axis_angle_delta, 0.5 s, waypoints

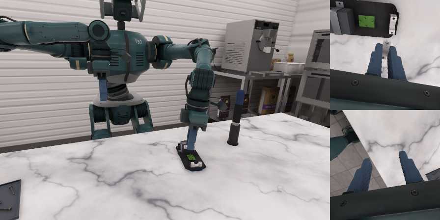R 379 -141 212, 0 0 -100, 98 -18 0, 48. L 599 89 88, -3 -8 -100, 93 -38 0, 11. Base. Camera 1051 -213 373, -86 40 -31, 41 91 4

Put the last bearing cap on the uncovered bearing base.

right position: 0.0 0.0 0.0
left position: 1.7 1.6 -2.7; rotation: 0.55 -0.10 0.83 8.9; gripper: 0.0
base: 0.0 0.0 0.0
